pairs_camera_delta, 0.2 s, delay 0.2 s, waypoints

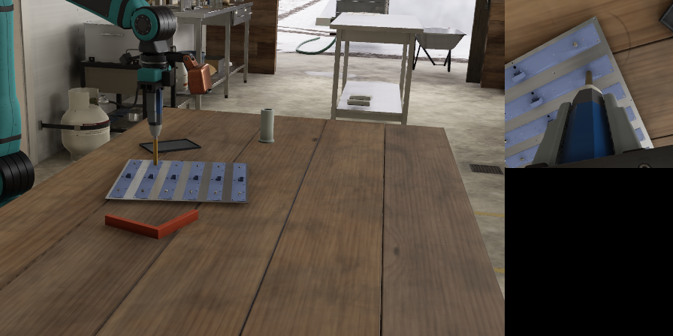R -241 -130 1686, -3 96 28, 23 -27 94, 31. Base. Camera 502, 3 -96 -29

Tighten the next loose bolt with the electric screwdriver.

position x=-1 y=+3 z=+1 rotation rx=+0.1 ry=-0.1 rz=+0.3 grip=-31 | base forward=+0 left=-1 turn_left=+0.0
